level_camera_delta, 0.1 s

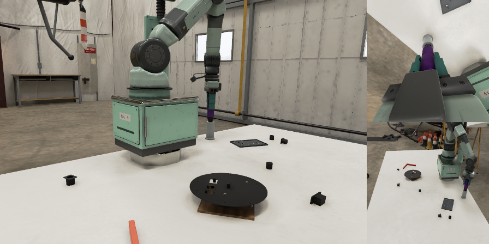R 137 166 1293, 1 100 0, 14 0 -99, 34. Camera 1091, 0 19 98, 100 -2 0

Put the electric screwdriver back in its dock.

R500500500500500500490
